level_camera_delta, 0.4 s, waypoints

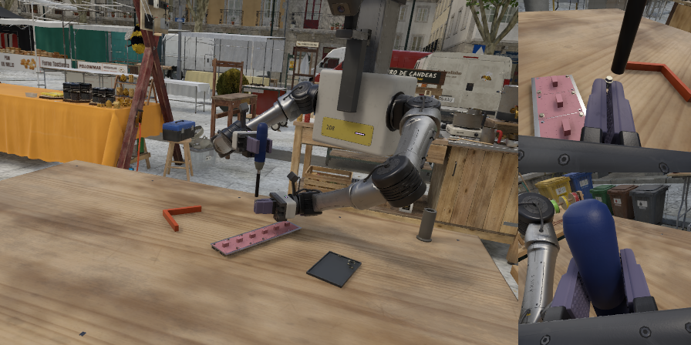R 28 221 1025, 49 -2 -87, -87 0 -49, 32. L 34 408 1030, -94 0 -33, -33 0 94, 3. Base. Camera 501, 2 28 96, 100 -9 0

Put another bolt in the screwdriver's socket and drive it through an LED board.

R500508495500500500469 L500499499500500500503 B500500500
